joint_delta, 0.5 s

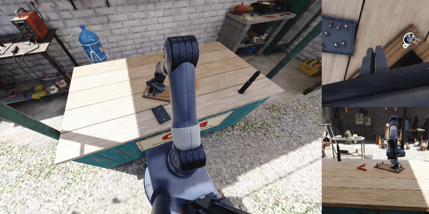R joints 6 45 83 18 57 38, 538 10 844, -3 27 -96, 82 56 14, 6. Torso joints 455. Base. Camera 10 131 1469, 54 -18 -82, -31 -95 0

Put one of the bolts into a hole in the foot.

R412516458291413616494 B500500500
